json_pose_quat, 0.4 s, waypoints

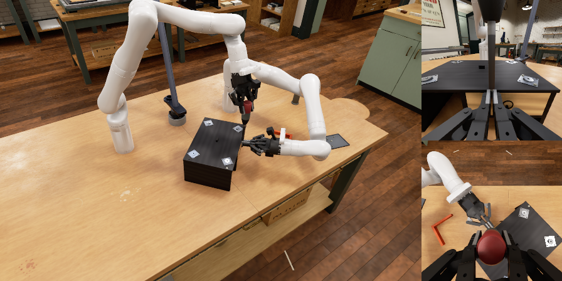R 448 101 323, 40 2 -92, 1 -100 -1, 36. L 466 117 134, -75 -65 -12, -66 75 0, 3. Camera 1112 -519 932, -62 42 -66, 54 84 2
{"right": {"position": [0.448, 0.101, 0.323], "rotation": [0.007, -0.979, -0.002, -0.204], "gripper": 0.036}, "left": {"position": [0.466, 0.117, 0.134], "rotation": [0.620, 0.263, -0.702, 0.231], "gripper": 0.003}}

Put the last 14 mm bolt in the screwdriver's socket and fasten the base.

{"right": {"position": [0.447, 0.100, 0.316], "rotation": [0.006, -0.979, -0.002, -0.204], "gripper": 0.026}, "left": {"position": [0.466, 0.117, 0.135]}}
